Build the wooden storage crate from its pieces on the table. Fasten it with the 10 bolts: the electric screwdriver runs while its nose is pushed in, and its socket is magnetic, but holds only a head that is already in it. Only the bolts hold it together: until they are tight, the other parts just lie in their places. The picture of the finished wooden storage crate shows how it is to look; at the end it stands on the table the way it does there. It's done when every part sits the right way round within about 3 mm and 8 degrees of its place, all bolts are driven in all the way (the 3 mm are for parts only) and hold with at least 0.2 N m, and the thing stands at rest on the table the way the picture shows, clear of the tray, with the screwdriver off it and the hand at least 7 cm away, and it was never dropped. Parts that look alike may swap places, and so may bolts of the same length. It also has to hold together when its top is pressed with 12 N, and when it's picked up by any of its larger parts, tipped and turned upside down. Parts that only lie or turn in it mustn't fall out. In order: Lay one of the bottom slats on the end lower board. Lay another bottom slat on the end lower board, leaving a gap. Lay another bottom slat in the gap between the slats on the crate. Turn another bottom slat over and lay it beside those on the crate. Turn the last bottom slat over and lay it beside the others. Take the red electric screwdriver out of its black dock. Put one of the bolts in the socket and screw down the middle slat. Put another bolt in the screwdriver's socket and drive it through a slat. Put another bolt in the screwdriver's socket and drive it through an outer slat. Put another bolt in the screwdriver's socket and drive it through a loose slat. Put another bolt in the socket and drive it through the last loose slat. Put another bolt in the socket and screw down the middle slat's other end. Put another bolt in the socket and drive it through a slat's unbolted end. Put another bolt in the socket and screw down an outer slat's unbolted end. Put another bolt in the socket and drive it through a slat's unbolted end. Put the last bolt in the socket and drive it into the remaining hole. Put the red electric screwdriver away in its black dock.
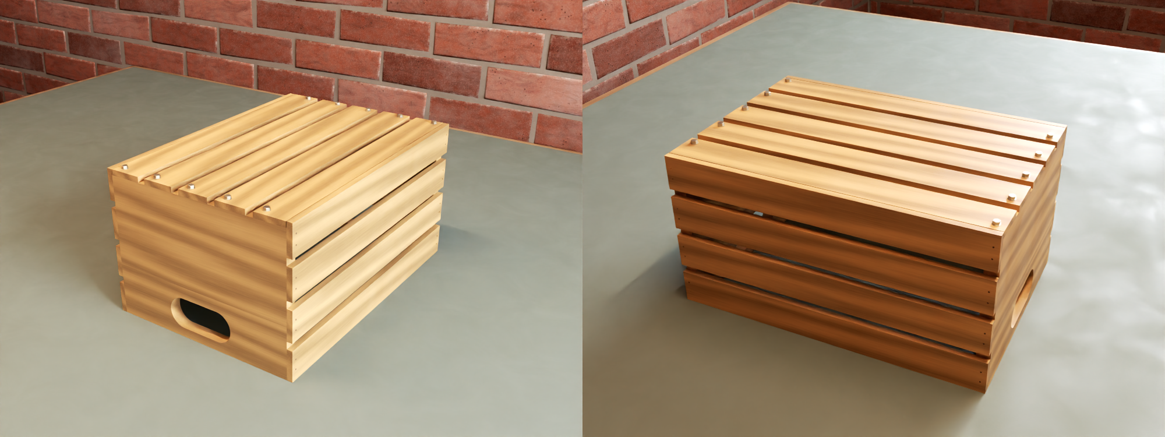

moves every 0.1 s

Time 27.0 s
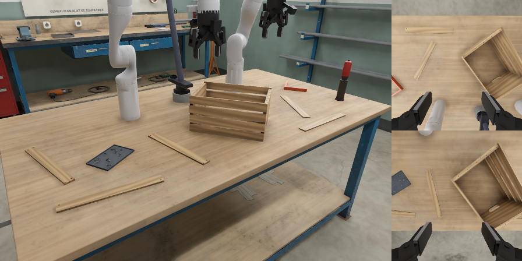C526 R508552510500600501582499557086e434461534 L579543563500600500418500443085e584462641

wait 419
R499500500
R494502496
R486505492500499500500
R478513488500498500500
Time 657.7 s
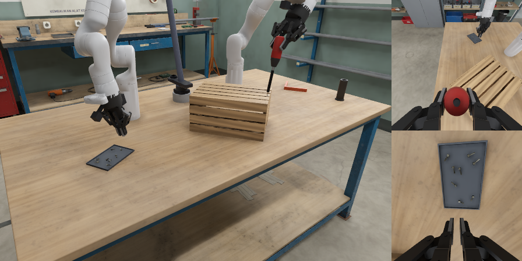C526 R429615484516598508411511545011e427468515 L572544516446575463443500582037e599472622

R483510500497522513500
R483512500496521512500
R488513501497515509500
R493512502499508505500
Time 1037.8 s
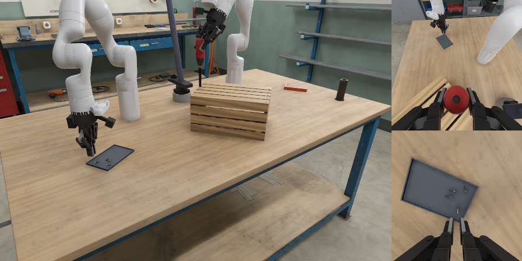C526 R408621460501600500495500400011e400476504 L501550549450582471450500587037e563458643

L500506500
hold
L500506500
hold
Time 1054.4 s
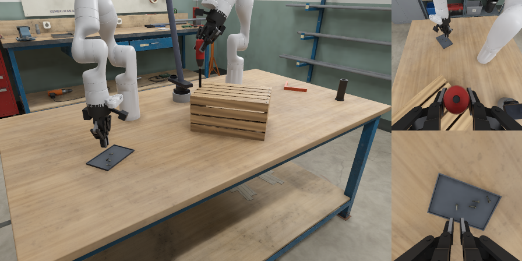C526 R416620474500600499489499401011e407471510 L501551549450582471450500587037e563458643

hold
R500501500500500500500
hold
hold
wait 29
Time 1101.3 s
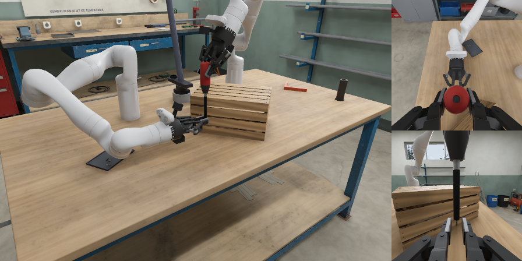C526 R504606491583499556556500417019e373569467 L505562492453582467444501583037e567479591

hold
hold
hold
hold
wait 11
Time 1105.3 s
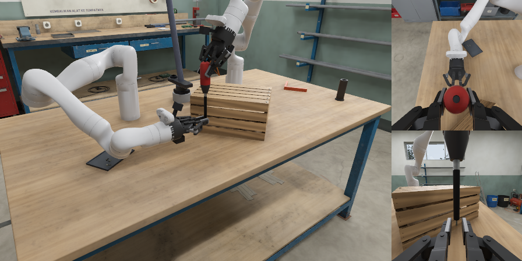C526 R504606491583499556556500417019e373569467 L505562492453582467444501583037e567479591

R491500494 L500492500
R483498489501501503500 L501483502
R474495487504501511500 L502474509499501501500
R470494486507502520500e490439507 L503469519
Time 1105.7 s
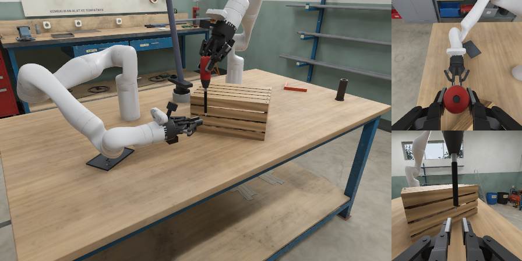C526 R499606488583501556556503417019e369562469 L505557493453582467444501583037e567477594

R470496489509504526500 L504469532499501502500
R471500490510506529500 L503471542498502503500
R470501490511508529500 L503476547498502503500
R469501491511510529500 L502482549499502503500
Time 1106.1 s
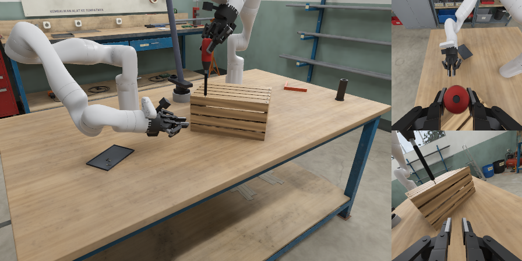C526 R486605483582525552542535416019e369532474 L507545507449579466446501584037e570467612

R468502491510511529500 L501487551499502503500e505482550
R467503490509512529492 L502490552498502503500
R466503490509514528500 L502494553498502503500
R465503491508516527500 L502496551499502503500
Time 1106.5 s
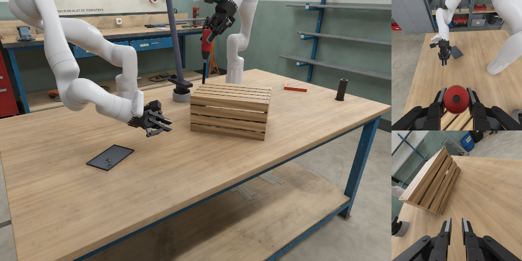C526 R470606479573554543501561421019e376506484 L507539532444575464448502585037e570460635

R465503491507517526500 L502500549499502503500
R465504491507518526500 L504502545499502503500
R466505491506520526500 L504503540499502503500
R466505492505520524500 L504503534499502502500
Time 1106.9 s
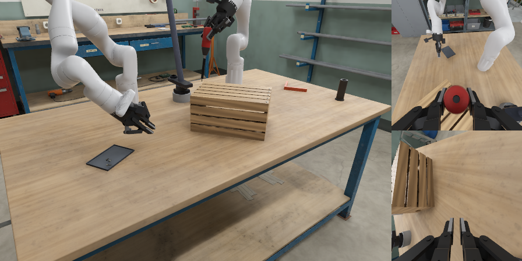C526 R455608475558575531457561434011e388487495 L509540551440572464449501586037e558457655

R467505492504521523500 L504505529
R468506491503521522500 L505506523500501501500
R471506492502521521500 L505507517500501502500
R471506493501521520500 L504507511
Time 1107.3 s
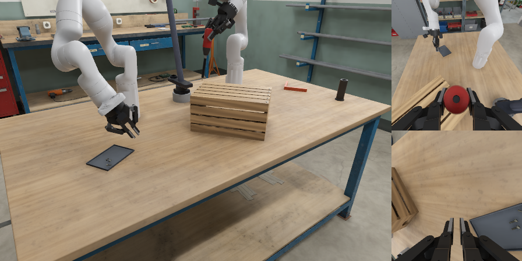C526 R441610472540589520422545457011e399477502 L510543562438570464451501587037e550457663

R473506495499521518500 L503505506
R474507495498520517500 L502502502
R477507496498520516500
R479507495498520515500
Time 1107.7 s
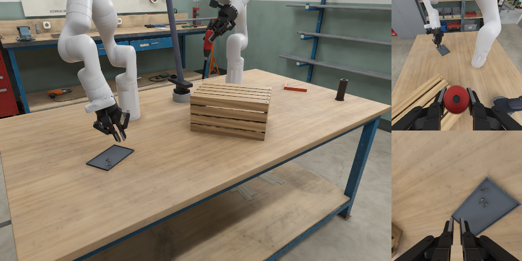C526 R430613470522597510404524484011e410472508 L511544563438570464451501587037e549457663

R480508495497519514500
R481510496497518514500
R483512496496517512500
R486513497496513510500
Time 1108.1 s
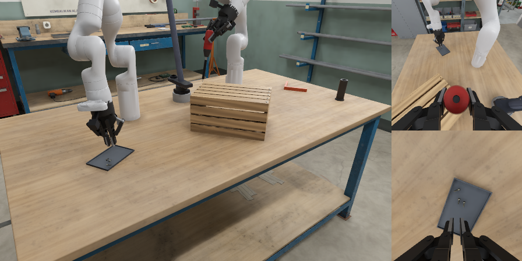C526 R422617468505600502401505512011e420471508 L511544563438570464451501587037e549457663

R491513500498508506500
R497510500499503503500 L500500500
R499506501500501502500
R500502500
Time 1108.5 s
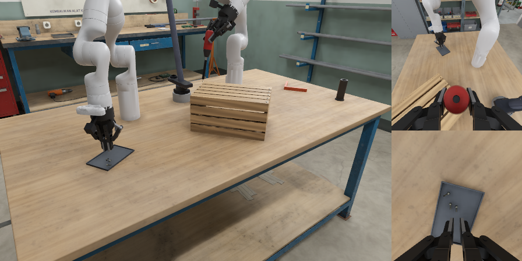C526 R419621468500600500402500519011e424473506 L511544563438570464451501587037e550457663

hold
hold
hold
hold
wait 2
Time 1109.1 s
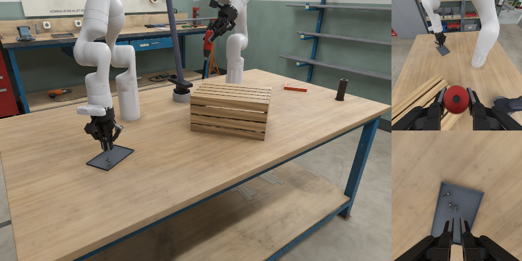C526 R419621468499600500402499519011e424473506 L511544563438570464451501587037e550457663

hold
hold
hold
hold
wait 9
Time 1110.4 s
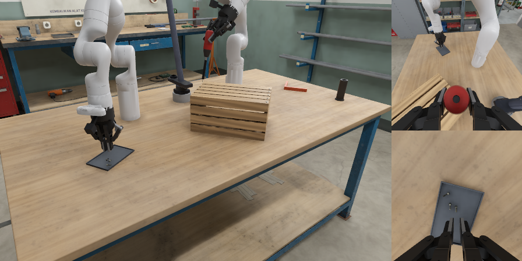C526 R419621468499600500402499519011e424473506 L511544563438570464451501587037e550457663

hold
hold
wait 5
L500500500
L501503501
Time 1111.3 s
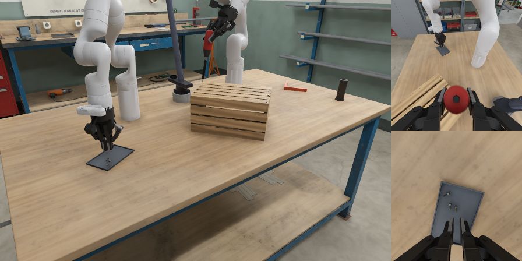C526 R419621468499600500402499519011e424473506 L511544563438570464451501587037e550457663

L501506501
L501506500
L500505500
L500504500
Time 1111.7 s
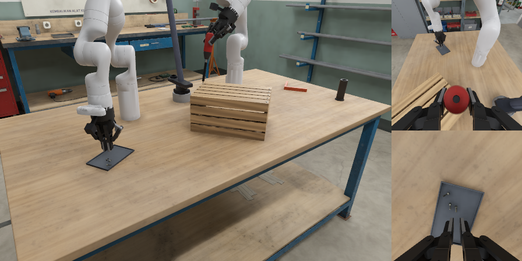C526 R419621468499600500402499519011e424473506 L511547563438570464451501587037e551457662

L501503500
L501501500
L499502499501500498500
L494501497502500495500
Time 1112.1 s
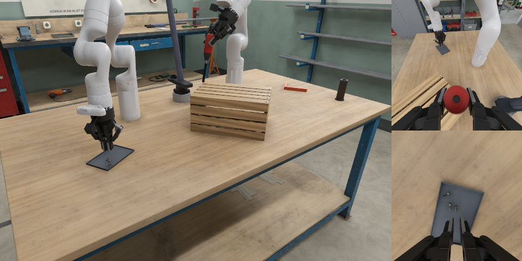C526 R419621468499600500402499519011e424473506 L512548563438570465451501587037e552457661

L490499495503500494500
L489498494504500493500
L490499494504500493500
L490500494504500493500
